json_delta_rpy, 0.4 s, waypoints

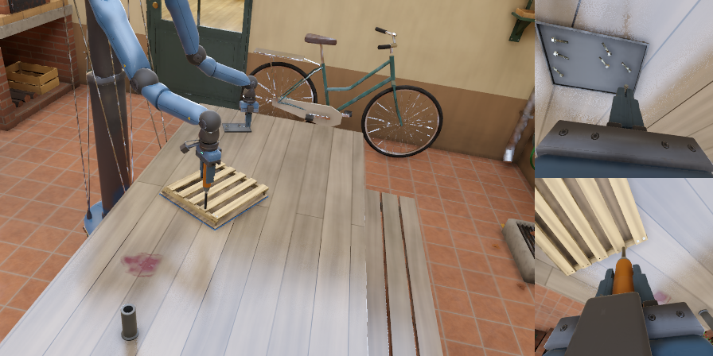R 610 -318 199, 0 0 -100, 88 -48 0, 30. L 394 465 40, 9 -11 -99, 79 61 0, 2. Base. Camera 1273 -1474 1065, -30 79 -54, 90 42 12

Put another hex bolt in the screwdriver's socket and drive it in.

{"right": {"position": {"x": -0.2, "y": -0.1, "z": -7.5}, "rotation": {"roll": 0.1, "pitch": -0.3, "yaw": 0.0}, "grip": 0.01}, "left": {"position": {"x": 16.4, "y": -36.2, "z": 19.8}, "rotation": {"roll": -4.7, "pitch": 2.4, "yaw": 16.5}, "grip": 0.00}, "base": {"forward": 0.0, "left": 0.1, "turn_left": 0.0}}
